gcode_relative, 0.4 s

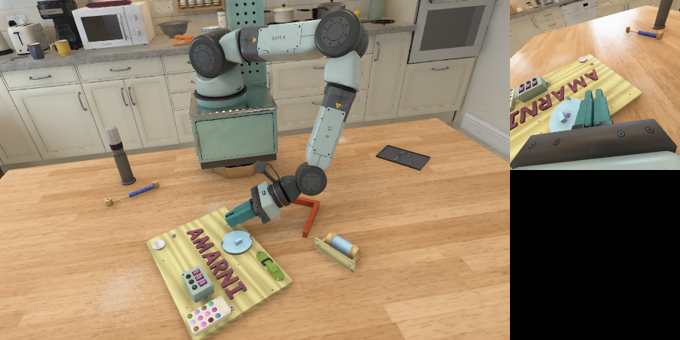R 338 -43 46, -1 -90 -43, -100 3 -3, 6. Camera 945 -31 575, -84 8 -54, 13 99 -7

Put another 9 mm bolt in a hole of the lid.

G91 G1 X31.5 Y-25.4 Z17.0 A15.5 B-6.8 C-9.7 S0.0
